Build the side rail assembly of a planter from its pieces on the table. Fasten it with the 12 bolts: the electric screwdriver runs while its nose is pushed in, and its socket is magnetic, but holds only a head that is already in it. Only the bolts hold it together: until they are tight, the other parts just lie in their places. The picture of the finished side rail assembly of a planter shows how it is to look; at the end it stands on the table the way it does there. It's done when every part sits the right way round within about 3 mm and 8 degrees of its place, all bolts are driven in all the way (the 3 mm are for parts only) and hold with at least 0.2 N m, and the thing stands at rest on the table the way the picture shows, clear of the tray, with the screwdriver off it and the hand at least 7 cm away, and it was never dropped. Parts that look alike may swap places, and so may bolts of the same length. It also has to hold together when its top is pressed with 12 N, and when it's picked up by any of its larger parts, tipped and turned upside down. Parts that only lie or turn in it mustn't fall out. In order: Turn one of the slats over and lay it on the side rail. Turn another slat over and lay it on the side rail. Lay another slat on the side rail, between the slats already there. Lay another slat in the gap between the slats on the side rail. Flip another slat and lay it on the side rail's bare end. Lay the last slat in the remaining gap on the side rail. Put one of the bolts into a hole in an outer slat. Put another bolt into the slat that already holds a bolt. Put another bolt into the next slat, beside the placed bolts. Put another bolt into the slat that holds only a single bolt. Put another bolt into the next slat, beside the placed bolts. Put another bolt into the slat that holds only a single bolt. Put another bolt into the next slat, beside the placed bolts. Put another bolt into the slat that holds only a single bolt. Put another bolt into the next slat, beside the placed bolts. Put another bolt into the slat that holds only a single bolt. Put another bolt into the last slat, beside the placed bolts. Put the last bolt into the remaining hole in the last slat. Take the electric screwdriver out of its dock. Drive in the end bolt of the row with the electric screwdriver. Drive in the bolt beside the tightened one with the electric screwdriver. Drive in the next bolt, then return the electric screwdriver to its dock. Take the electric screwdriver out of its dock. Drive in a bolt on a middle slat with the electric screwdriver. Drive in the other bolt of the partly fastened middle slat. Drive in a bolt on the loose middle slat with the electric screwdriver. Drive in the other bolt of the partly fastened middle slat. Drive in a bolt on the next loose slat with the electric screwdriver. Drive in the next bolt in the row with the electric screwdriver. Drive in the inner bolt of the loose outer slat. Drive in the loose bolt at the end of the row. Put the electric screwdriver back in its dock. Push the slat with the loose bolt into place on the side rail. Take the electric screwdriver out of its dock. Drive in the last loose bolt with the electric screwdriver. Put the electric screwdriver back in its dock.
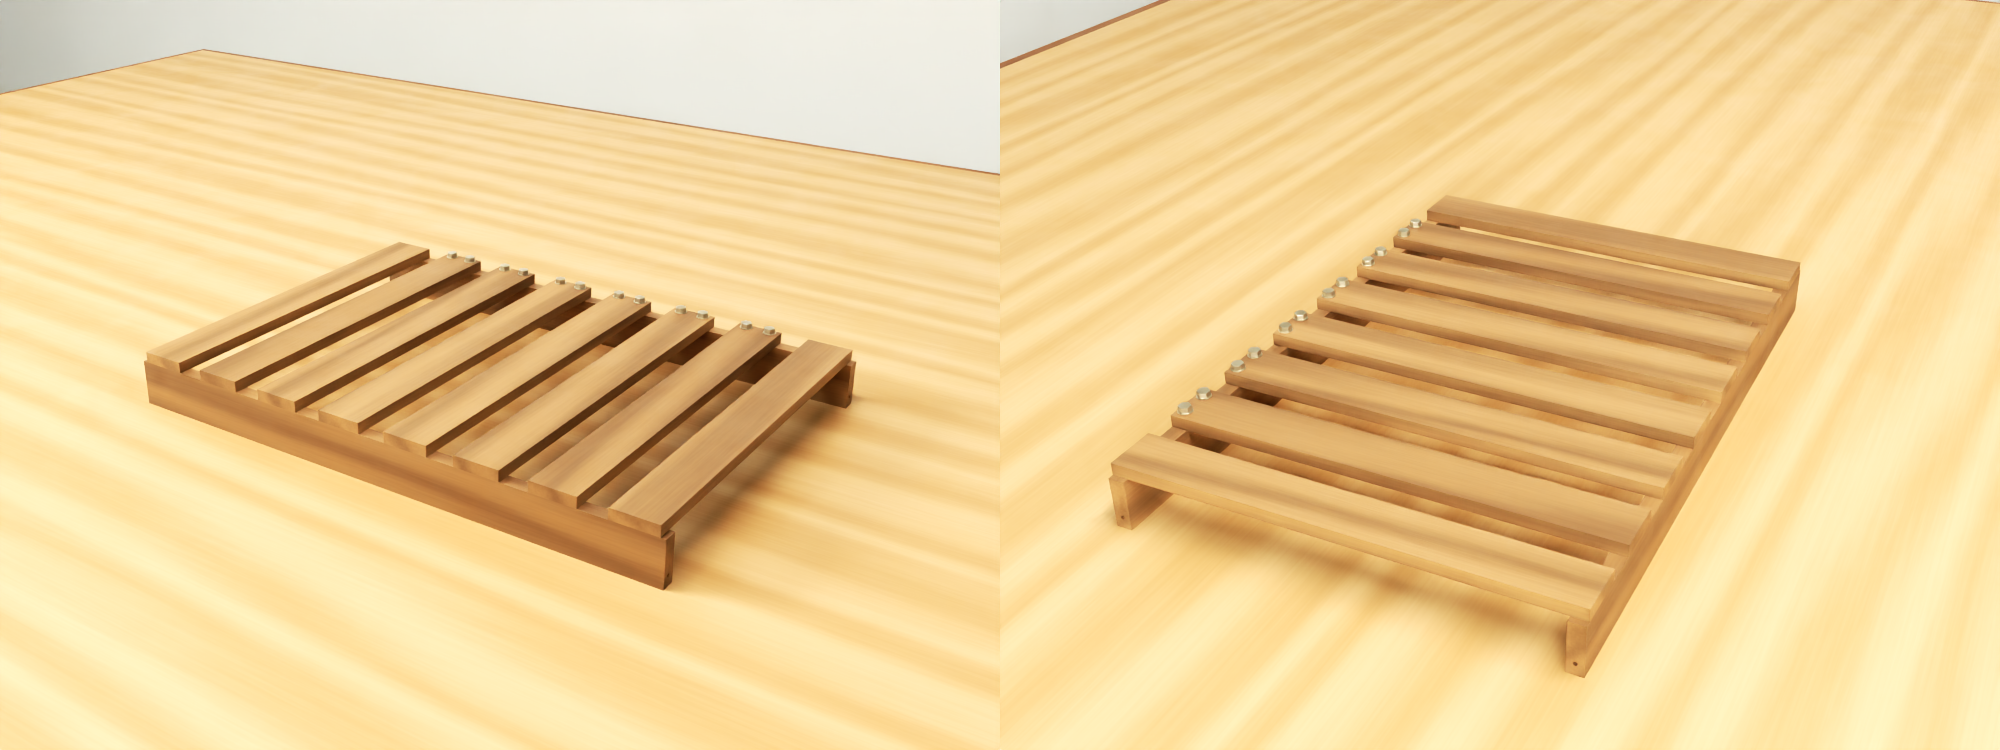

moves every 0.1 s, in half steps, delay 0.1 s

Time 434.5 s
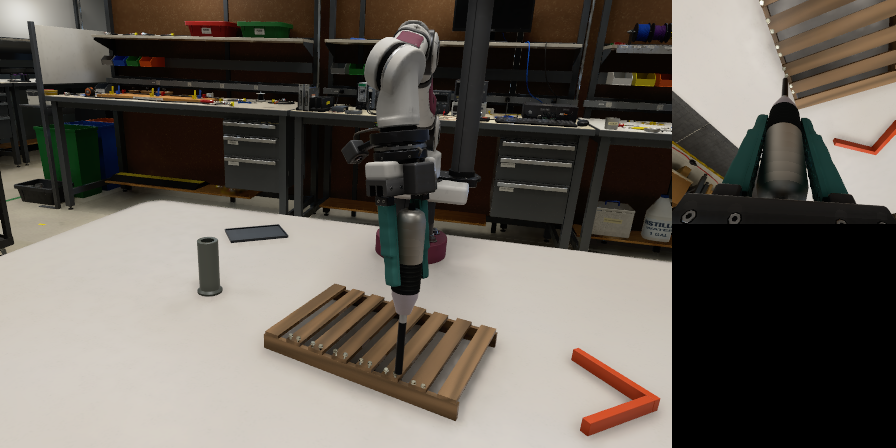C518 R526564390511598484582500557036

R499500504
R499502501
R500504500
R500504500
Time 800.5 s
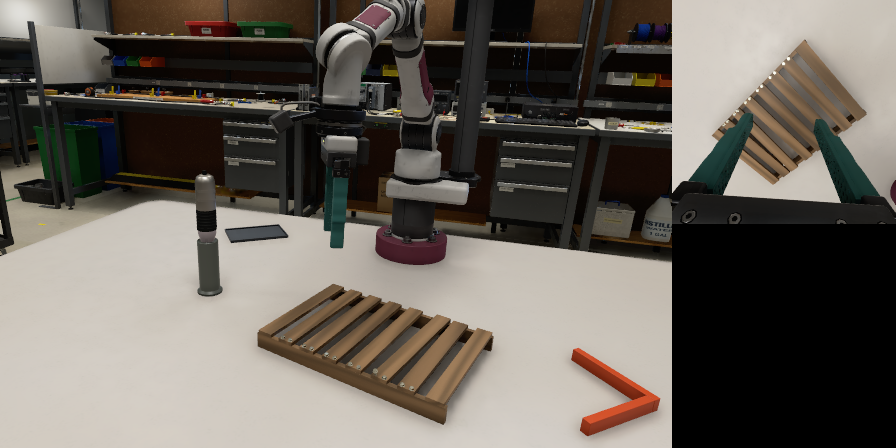C518 R505563415498600496475503597070

R543548461503440500500
R545558463501438499500
R543568467500444500500
R529552478499466501500
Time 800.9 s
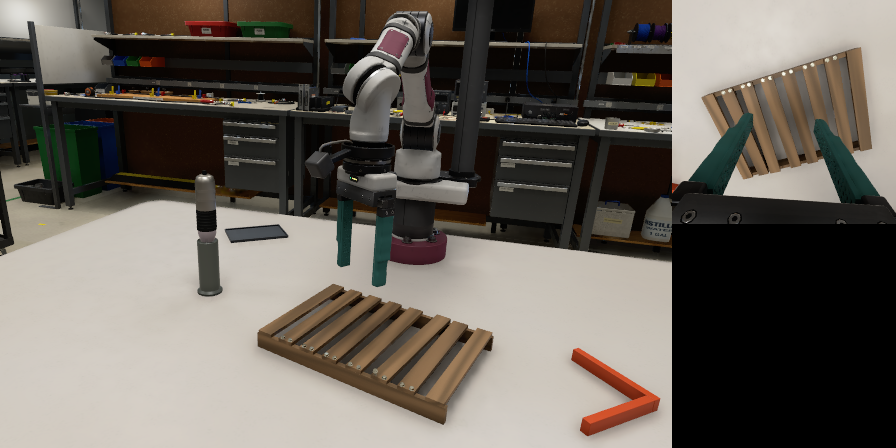C518 R515574407499600499433500575070

R511524491499488501500
R501504499
hold
hold
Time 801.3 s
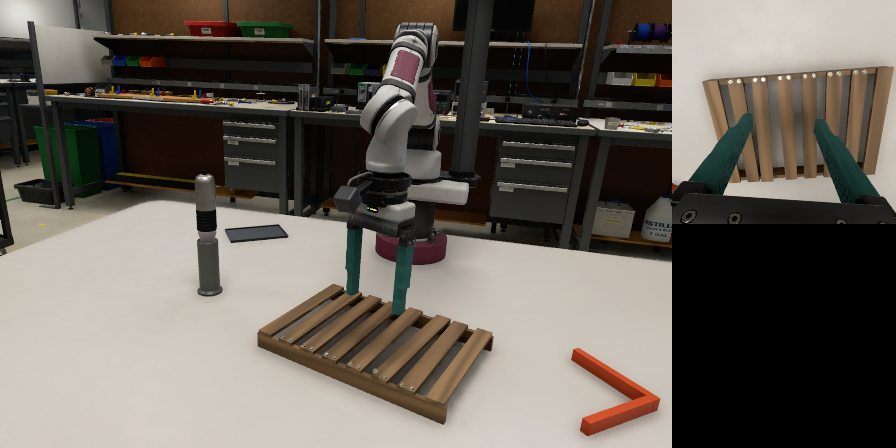C518 R518579405498600498426500567070

hold
hold
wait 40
R501506499499498501500
R501516499497496503500
